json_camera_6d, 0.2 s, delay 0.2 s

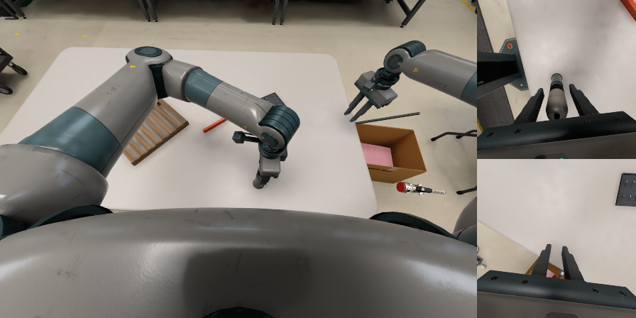R 476 -184 734, 0 42 91, -38 -84 39, 28. L 84 42 597, 0 42 91, 5 -91 42, 66. Base. Camera 709, 0 -42 -91
{"right": {"position": [0.476, -0.184, 0.734], "rotation": [-0.926, 0.342, -0.157, -0.376, -0.842, 0.387], "gripper": 0.028}, "left": {"position": [0.084, 0.042, 0.597], "rotation": [-0.999, -0.044, 0.025, 0.050, -0.907, 0.419], "gripper": 0.066}, "base": [0.000, 0.000, 0.000]}

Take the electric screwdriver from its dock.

{"right": {"position": [0.476, -0.184, 0.734], "rotation": [-0.926, 0.342, -0.158, -0.376, -0.842, 0.386], "gripper": 0.028}, "left": {"position": [0.082, 0.046, 0.606], "rotation": [-0.999, -0.043, 0.026, 0.050, -0.908, 0.416], "gripper": 0.067}, "base": [0.000, 0.000, 0.000]}
